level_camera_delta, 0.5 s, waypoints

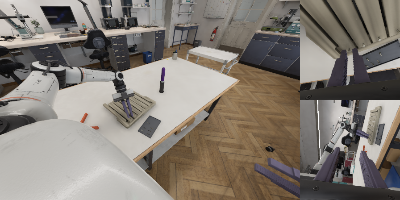R 364 364 91, -79 0 62, 0 100 0, 46. L -134 524 427, 26 86 -45, 86 1 51, 13. Base. Head 38 42. Camera 1343, 0 67 74, 100 0 0

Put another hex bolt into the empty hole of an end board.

R500500500 L513493496514441519507 B500500500 E501500
